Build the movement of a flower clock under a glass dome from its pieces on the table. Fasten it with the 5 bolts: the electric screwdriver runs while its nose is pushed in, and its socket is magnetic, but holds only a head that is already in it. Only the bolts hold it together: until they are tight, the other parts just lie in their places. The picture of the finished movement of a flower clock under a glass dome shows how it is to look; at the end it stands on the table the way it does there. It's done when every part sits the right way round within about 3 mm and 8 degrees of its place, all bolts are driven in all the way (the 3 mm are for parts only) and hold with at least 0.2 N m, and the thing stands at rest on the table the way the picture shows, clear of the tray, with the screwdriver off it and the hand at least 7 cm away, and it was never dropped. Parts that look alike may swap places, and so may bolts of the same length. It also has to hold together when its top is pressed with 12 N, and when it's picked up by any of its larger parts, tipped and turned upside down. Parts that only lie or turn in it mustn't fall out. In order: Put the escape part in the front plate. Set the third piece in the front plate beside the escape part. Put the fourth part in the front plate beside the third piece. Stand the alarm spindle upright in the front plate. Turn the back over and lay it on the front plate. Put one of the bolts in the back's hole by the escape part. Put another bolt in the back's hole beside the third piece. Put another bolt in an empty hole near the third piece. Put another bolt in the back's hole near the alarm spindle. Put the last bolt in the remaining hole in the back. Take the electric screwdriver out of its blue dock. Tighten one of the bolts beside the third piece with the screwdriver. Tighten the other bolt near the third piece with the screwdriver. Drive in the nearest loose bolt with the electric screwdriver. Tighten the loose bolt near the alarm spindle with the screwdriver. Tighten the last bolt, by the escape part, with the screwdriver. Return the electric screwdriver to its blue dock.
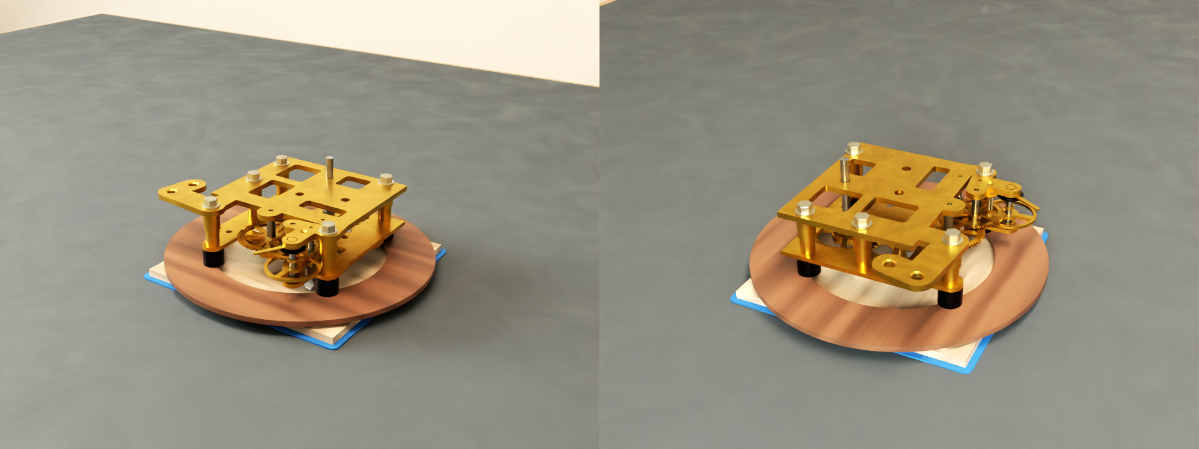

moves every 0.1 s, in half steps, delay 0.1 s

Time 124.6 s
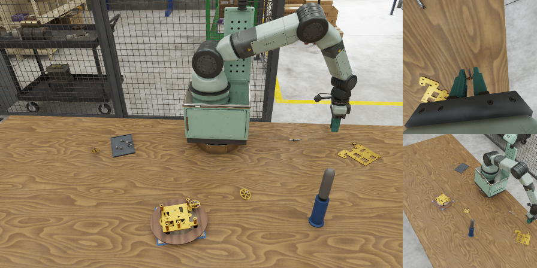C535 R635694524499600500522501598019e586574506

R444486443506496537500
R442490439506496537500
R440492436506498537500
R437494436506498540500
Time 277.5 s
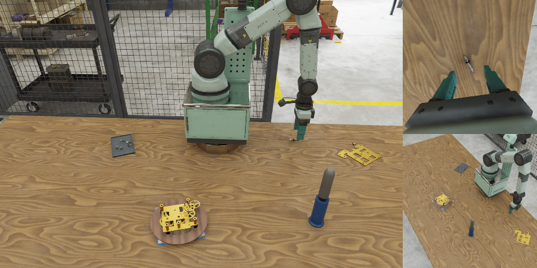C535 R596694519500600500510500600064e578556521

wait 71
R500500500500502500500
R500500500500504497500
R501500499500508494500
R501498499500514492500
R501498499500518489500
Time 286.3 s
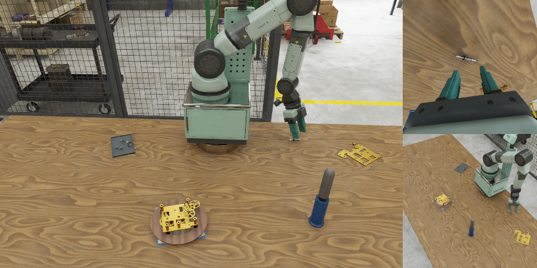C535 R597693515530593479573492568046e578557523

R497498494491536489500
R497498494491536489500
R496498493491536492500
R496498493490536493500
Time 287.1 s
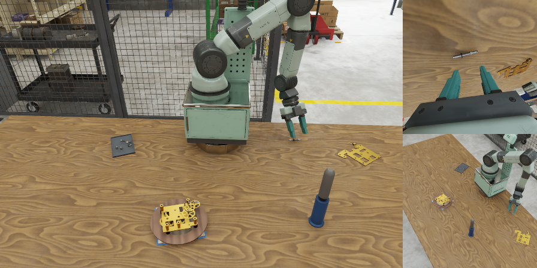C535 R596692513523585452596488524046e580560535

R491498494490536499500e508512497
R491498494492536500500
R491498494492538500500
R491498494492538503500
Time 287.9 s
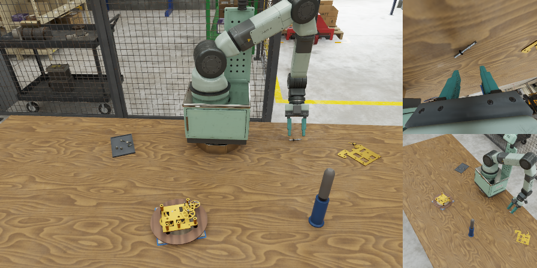C535 R592691511490578438596491473046e583566532

R489500497494538509500
R490500499496536510500
R490500499496534510500
R492500500497530509500
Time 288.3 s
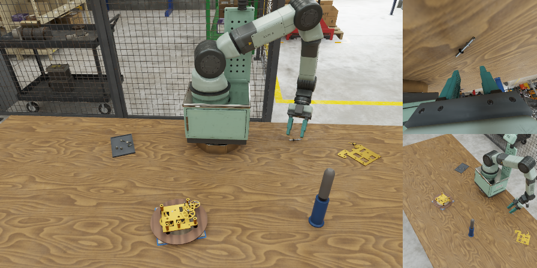C535 R590691510471575441587495451046e585570528

R492500500497526509500
R493500499499522507500
R494502500500518506500
R496502501500512506500
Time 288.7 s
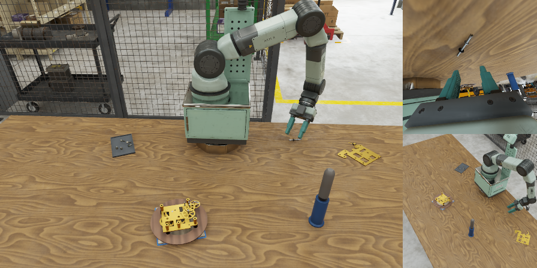C535 R588691510455572447576499435046e588574522

R499504501499508504500
R500506500500506503500
R499508499
hold
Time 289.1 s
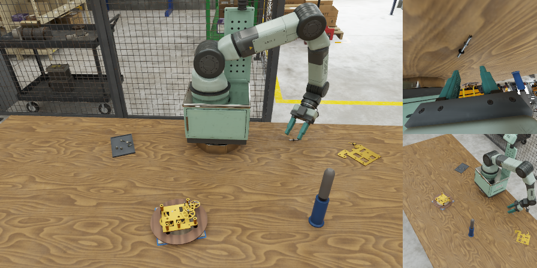C535 R588692511451571449573501432046e588577521

R500502500
hold
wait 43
Re501506479
Re502514458
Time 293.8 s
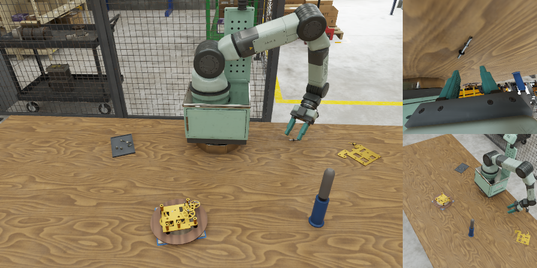C535 R588692511451571449573501432046e588577519

Re502520446
Re502520449
R500502500501502496500
R499502501503504494500
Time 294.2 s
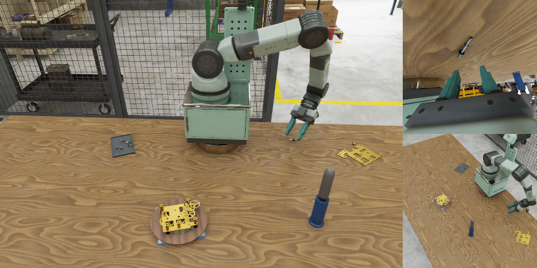C535 R588692511452572449573500431046e589580510

R499502504506504491500
R499502504507506487500
R500502506510510481500
R500502506514512477500
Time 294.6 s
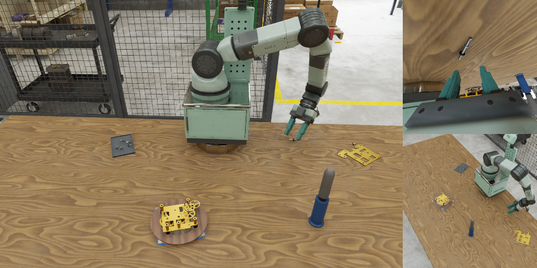C535 R588693511456578455569497428046e587576507

R501502504515512473500
R500502506515514470500
R500502508516516469500
R500502508518516470500
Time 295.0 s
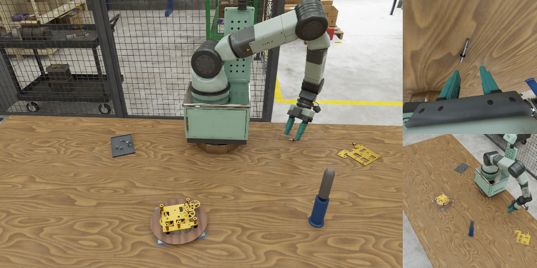C535 R588693513468589466562492422046e583570503

R502502507518516470500
R503502506516516469500
R503500508518516467500
R503500508518516467500e482468502
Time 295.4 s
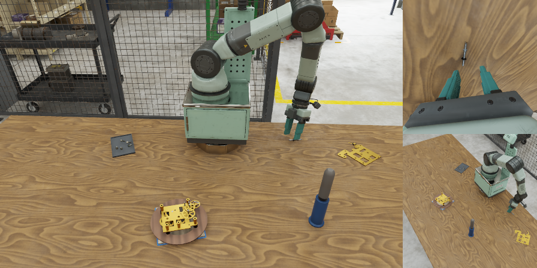C535 R588694514489598482548490413046e577560501

R503498506516514469500
R500498506515514473500e485488475
R499500507517514474500
R503500506518516470500
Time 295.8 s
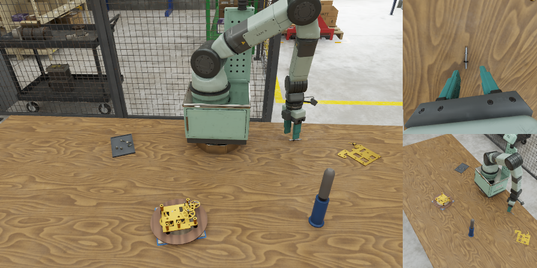C535 R588694515508599494537491408046e574558496

R504498507518516467500
R507496507516516469500
R506498506515514470500
R504500504514512474500
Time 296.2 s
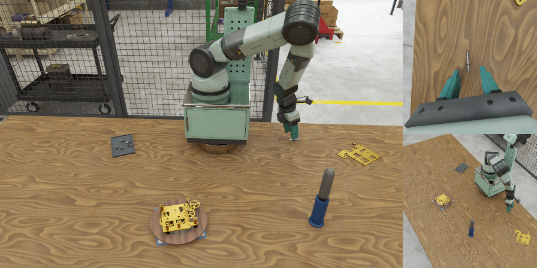C535 R589693517529596503525495403046e567568472

R501500504511508480500
R503500503510506484500
R501502501507506487500
R501504501504504490500
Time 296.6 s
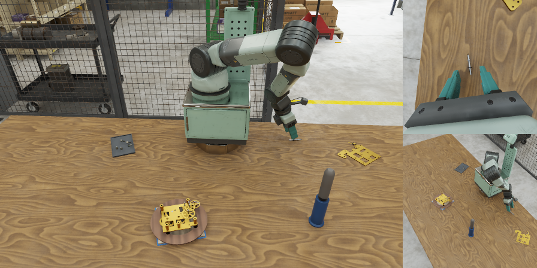C535 R589693517540591508520499402046e563575463

R500506503501502496500
R500508500
R500508500
hold
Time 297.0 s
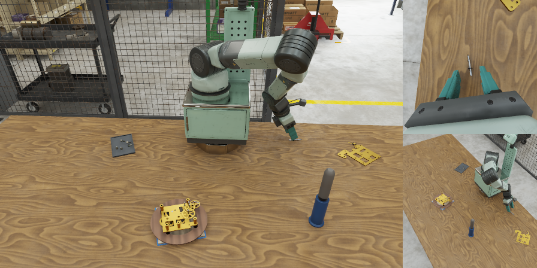C535 R590695518543590508519500402046e562580459

hold
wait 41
R500500500501500499495
R500506500
R500512500
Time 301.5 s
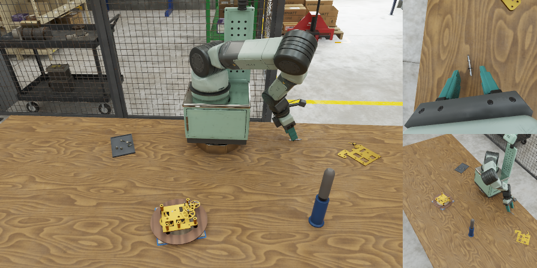C535 R589695518544590508519500402041e562582459

R500518500500500500495
R500520500
R501518499500500500495
R501514499
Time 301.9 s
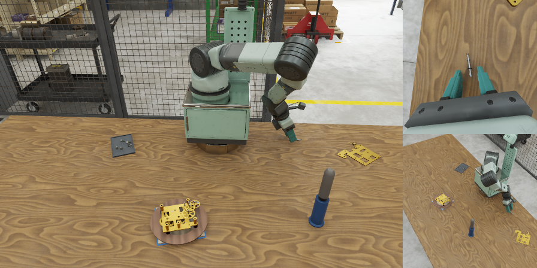C535 R590699518544590509519500402031e563586458

R500510500500500500495
R500508500
R500506500500500500495
hold
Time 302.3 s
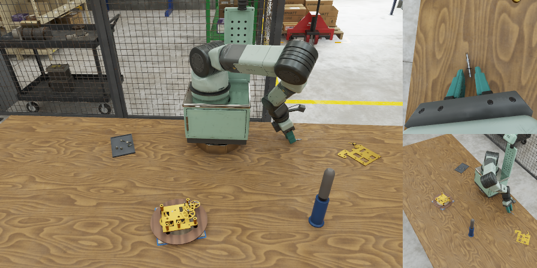C535 R590701517543590509518500402021e563588457

hold
R500500500500500500495
hold
R500500500500500500495
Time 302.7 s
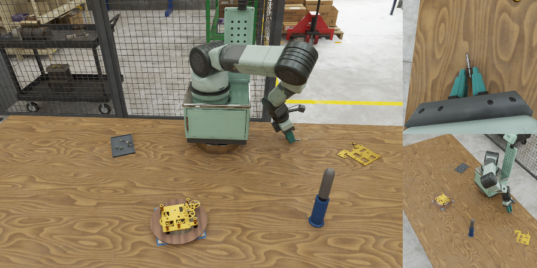C535 R590701518543590509519500402016e563588457

hold
R500500500500500500497
hold
R500500500500500500497
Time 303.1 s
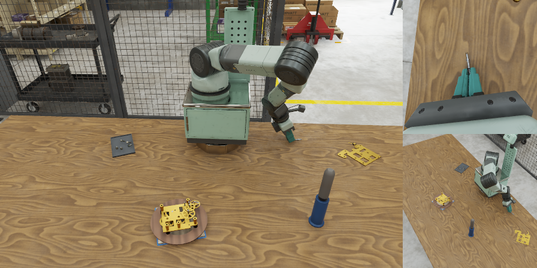C535 R590701518543590509519500402006e563588457

hold
hold
hold
hold
R500500500500500500504
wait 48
R500494500
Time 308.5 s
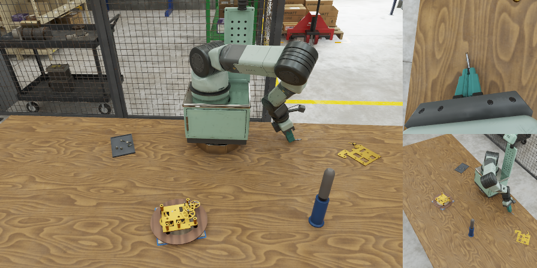C535 R590701518543590509518500402004e563588457

R500484500
R500470497
R500458494497498500500
R501454476493494502500
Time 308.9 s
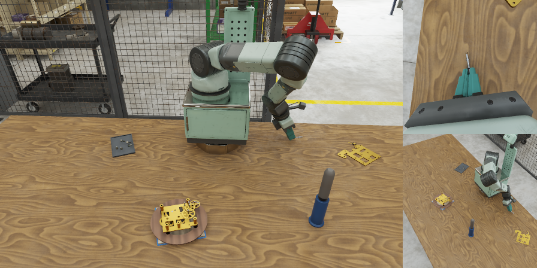C535 R590695517544590508519500402004e562581458

R503456453487488502500
R505462429482482502500
R507472415479476502500
R507478407477474503500
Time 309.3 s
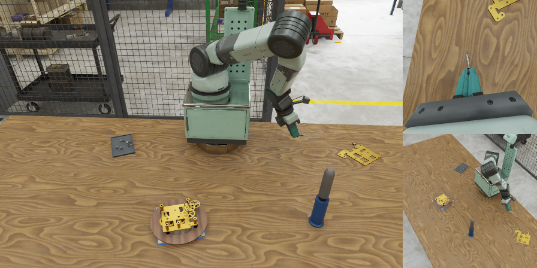C535 R590688506542591503529490405004e557568461

R503482408475476503500
R494484408475476503500e476452522
R489486408475474503500
R482486407475474503500
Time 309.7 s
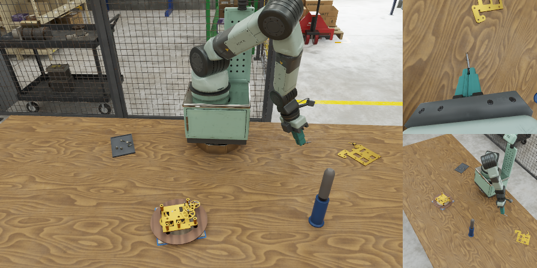C535 R590684484540591494548473417004e548554465

R477486411476474502500
R473486410475474503500
R469488414475474503500
R463490414475474503500
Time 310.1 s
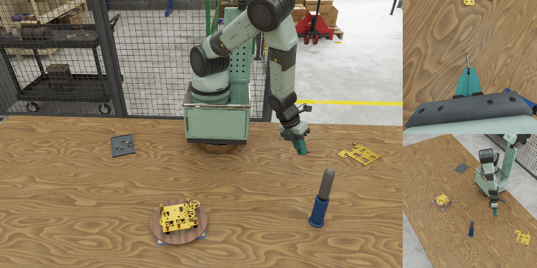C535 R585681466540590485563461433004e541550464

R460490414476476502500
R458488417476476502500
R455488420473474502500e459494485
R452490423475474503500
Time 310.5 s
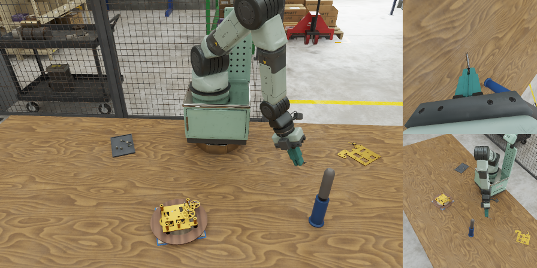C535 R576679449543587477574452454004e532548460

R446490423475474503500
R442490430476476502500
R437488433475474500500
R434490436475474503500
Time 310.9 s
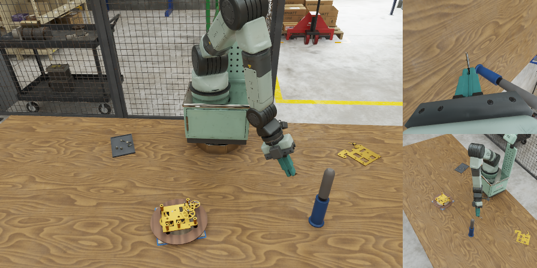C535 R564676434546583470582447478004e520548456

R433490440475474503500e443502487
R430492443475474503500
R427490449476474502500
R423492453476474502500
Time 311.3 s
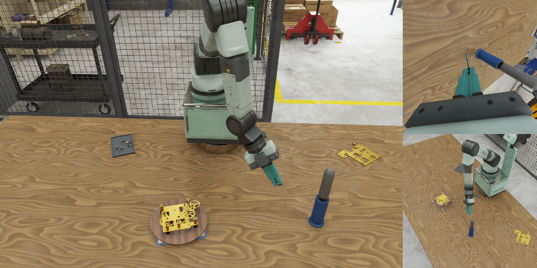C535 R551675423550579465585447501004e511548454

R422492457476474502500
R419492460475474503500
R420492465476476502500e439510500
R415492467476474502500
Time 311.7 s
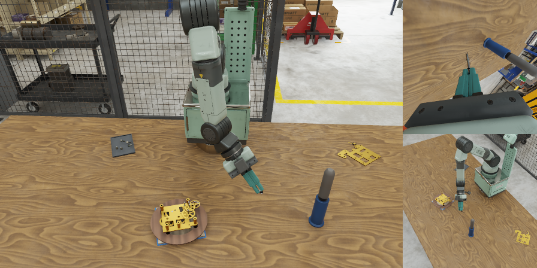C535 R535673414556573461583451526004e495550452

R415492470476474502500
R415492473475474503500
R413492477475474503500
R416494483476474502500
